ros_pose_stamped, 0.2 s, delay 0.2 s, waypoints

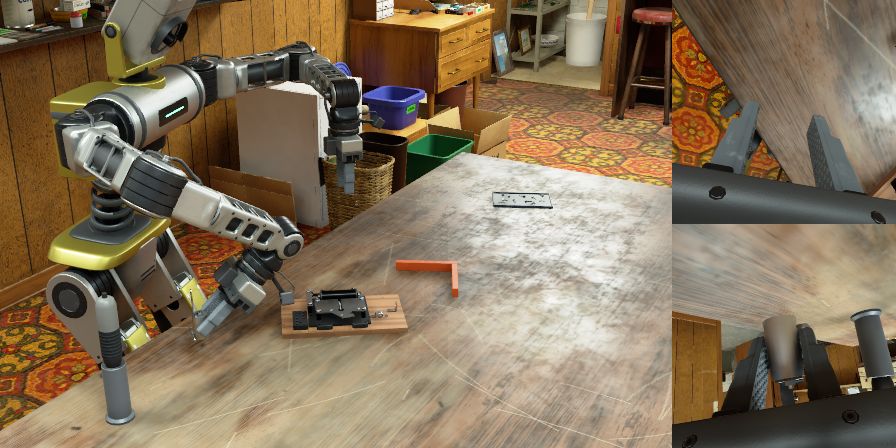R 291 -283 76, -58 -45 -68, 65 -76 -6, 26. L 380 263 154, 0 0 -100, 58 -82 0, 41. Base. Camera 986 -1554 853, -30 87 -38, 95 32 -2
right_pose: {position: {x: 0.2907, y: -0.2834, z: 0.0759}, orientation: {x: 0.854, y: 0.328, z: -0.386, w: 0.115}}
right_gripper: {position: 0.0261}
left_pose: {position: {x: 0.3797, y: 0.2630, z: 0.1539}, orientation: {x: 0.953, y: 0.304, z: 0.001, w: 0.000}}
left_gripper: {position: 0.0408}
base: {forward: 0.0000, left: 0.0000, turn_left: 0.000}

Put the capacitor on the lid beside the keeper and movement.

right_pose: {position: {x: 0.3410, y: -0.2243, z: 0.1026}, orientation: {x: 0.836, y: 0.451, z: -0.313, w: -0.016}}
right_gripper: {position: 0.0004}
left_pose: {position: {x: 0.3798, y: 0.2625, z: 0.1541}, orientation: {x: 0.953, y: 0.304, z: 0.001, w: 0.000}}
base: {forward: -0.0007, left: 0.0001, turn_left: 0.000}
